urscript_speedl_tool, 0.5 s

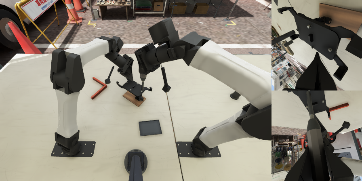R 34 380 417, -53 65 55, -71 1 -70, 30. L -25 514 486, 73 67 -13, -45 62 64, 0. Camera 639, 0 78 62, 100 0 0

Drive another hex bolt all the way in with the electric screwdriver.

speedl(in_tool([0.007, 0.001, 0.010, -0.02, 0.02, 0.02]), a=5) # right
rq_move(187) # right
speedl(in_tool([0.000, 0.000, 0.000, 0.00, 0.00, 0.00]), a=5) # left
rq_move(255) # left
